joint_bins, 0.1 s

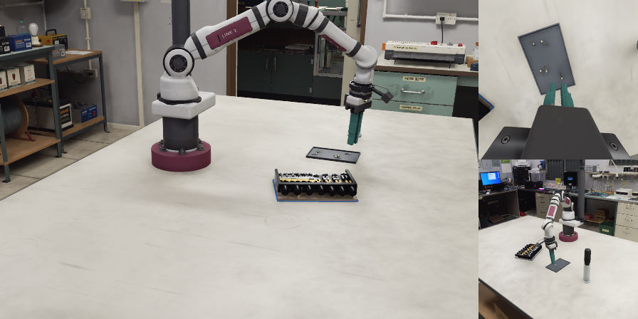R joints -24 57 68 -13 69 -156, 451 224 55, -8 6 -99, 38 92 3, 10. Camera 661 -1350 532, -32 89 -33, 94 34 1

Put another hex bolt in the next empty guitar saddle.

126 133 123 125 130 120 32
